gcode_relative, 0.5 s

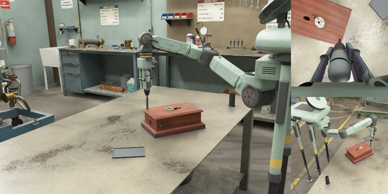R 787 88 1015, 0 0 -100, 30 95 0, 35. Base. Camera -55 1309 1359, 55 -79 -27, -82 -57 -3

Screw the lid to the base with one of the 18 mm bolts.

G91 G1 X0.2 Y0.5 Z-1.0 A0.0 B0.0 C0.0 S25.6
